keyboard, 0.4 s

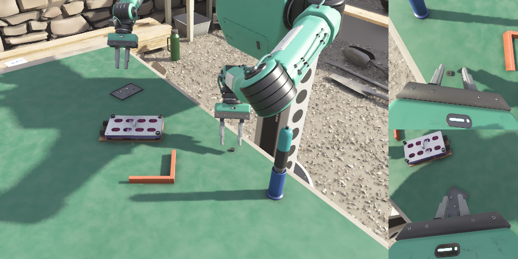R -283 649 1299, -6 82 -57, -100 0 10, 24. L 118 726 918, -5 82 -58, -100 0 9, 44. Base. Camera 1527, 0 59 80, 100 0 0

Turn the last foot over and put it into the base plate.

L> d3 f3 w1 x12
